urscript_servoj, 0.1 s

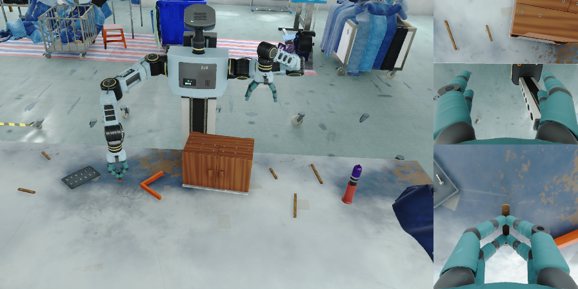R joints 73 45 -85 65 -98 79 91, 569 -332 803, 1 0 -100, -34 94 0, 0, tips 19 -6 130, 19 6 130, -19 6 129, -19 -6 129. L joints 127 74 -92 115 -65 115 -43, 358 312 1124, 0 0 -100, 0 -100 0, 112, tips 19 66 131, 19 -66 131, -19 -66 131, -19 66 131. Torso joints 656. Base. Camera 1823 98 1832, -83 1 -56, -2 100 5
servoj([1.2798, 0.7826, -1.4754, 1.1340, -1.7165, 1.3792, 1.5826]) # right
rq_move(255) # right
set_thumb([0.019, -0.006, 0.130]) # right
set_index([0.019, 0.006, 0.130]) # right
set_middle([-0.019, 0.006, 0.129]) # right
set_ring([-0.019, -0.006, 0.129]) # right
servoj([2.2206, 1.2927, -1.6072, 2.0156, -1.1274, 2.0110, -0.7499]) # left
rq_move(0) # left
set_thumb([0.019, 0.066, 0.131]) # left
set_index([0.019, -0.066, 0.131]) # left
set_middle([-0.019, -0.066, 0.131]) # left
set_ring([-0.019, 0.066, 0.131]) # left
set_torso([0.656])
set_base([0.000, 0.000, 0.0000])

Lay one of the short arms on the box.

servoj([1.2827, 0.7822, -1.4746, 1.1336, -1.7145, 1.3844, 1.5815]) # right
set_thumb([0.019, 0.013, 0.118]) # right
set_index([0.019, -0.023, 0.110]) # right
set_middle([-0.019, -0.022, 0.110]) # right
set_ring([-0.019, 0.022, 0.109]) # right
